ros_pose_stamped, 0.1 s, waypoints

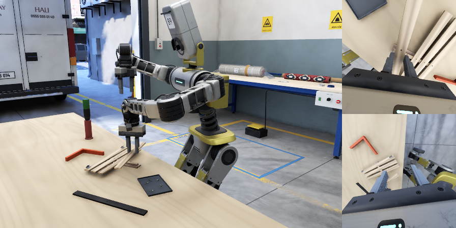R 336 -173 1070, 1 0 -100, -86 -50 0, 64. L 380 92 841, 0 1 -100, 82 -58 0, 26. Base. Camera 666 1272 1306, -36 -90 -24, -93 37 -1
right_pose: {position: {x: 0.3359, y: -0.1734, z: 1.0698}, orientation: {x: -0.867, y: 0.499, z: -0.003, w: 0.001}}
right_gripper: {position: 0.0636}
left_pose: {position: {x: 0.3797, y: 0.0919, z: 0.8405}, orientation: {x: -0.889, y: -0.459, z: 0.000, w: 0.003}}
left_gripper: {position: 0.0259}
base: {forward: 0.0000, left: 0.0000, turn_left: 0.000}

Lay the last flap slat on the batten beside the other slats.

right_pose: {position: {x: 0.3357, y: -0.1735, z: 1.0697}, orientation: {x: -0.864, y: 0.504, z: -0.002, w: 0.001}}
left_pose: {position: {x: 0.3841, y: 0.0496, z: 0.8230}, orientation: {x: -0.923, y: -0.384, z: 0.000, w: -0.002}}
left_gripper: {position: 0.0163}
base: {forward: 0.0000, left: 0.0000, turn_left: -0.001}
